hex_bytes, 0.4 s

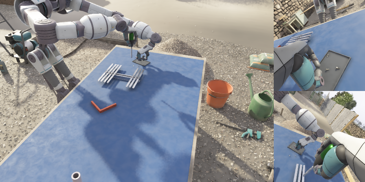R -31 639 1485, 14 98 14, 59 -20 78, 21, tips 22 36 153, 34 77 155, 9 77 154. L 65 941 1766, -3 100 -2, 92 4 38, 0, tips 24 -44 133, 27 -72 136, 9 -54 92. Base. Camera 968, 1 59 81, 100 -2 0

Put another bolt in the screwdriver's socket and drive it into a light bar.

800800800800800800F458008008008008008008008008008087D47FF7F0820A70FFF800800800800800800800800800800800800
